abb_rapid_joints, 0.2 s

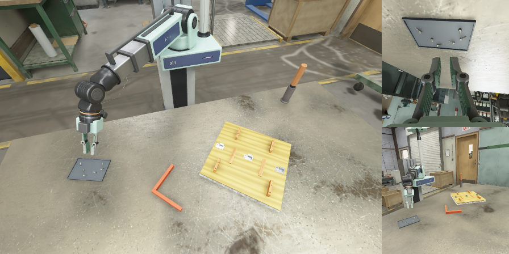R joints 44 86 70 69 4 -53 -26, 579 -489 99, 43 -33 -84, 37 91 -17, 15. Torso joints 605. Base. Camera 1029 -201 670, -61 16 -77, 26 96 -1
MoveAbsJ [43.7,85.9,69.5,69.4,4.1,-53.2,-26.1], vmax, fine, tool0;
g_MoveTo 15.2;
Set_torso [605.0];
Set_base [0.0,0.0,0.0];

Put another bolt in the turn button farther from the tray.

MoveAbsJ [44.1,85.9,69.6,69.4,6.3,-53.9,-5.4], vmax, fine, tool0;
Set_base [0.0,-0.1,0.0];
